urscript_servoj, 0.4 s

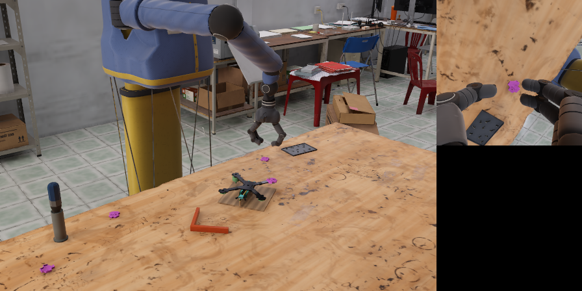R joints 93 -3 -121 108 -60 -7 -4, 527 168 94, 0 -1 -100, -93 -38 0, 42, tips 0 -33 158, 15 31 160, -15 31 160. Torso joints 815. Base. Camera 1869 -1276 893, -70 60 -38, 65 76 0
servoj([1.6280, -0.0442, -2.1103, 1.8909, -1.0455, -0.1187, -0.0718])
rq_move(185)
set_thumb([0.000, -0.033, 0.158])
set_index([0.015, 0.031, 0.160])
set_middle([-0.015, 0.031, 0.160])
set_torso([0.815])
set_base([0.000, 0.000, 0.0000])

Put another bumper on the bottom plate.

servoj([1.5994, -0.1154, -2.1477, 1.8617, -1.0084, -0.1409, -0.1862])
rq_move(184)
set_middle([-0.015, 0.030, 0.160])
set_torso([0.804])
set_base([0.000, 0.000, 0.0002])
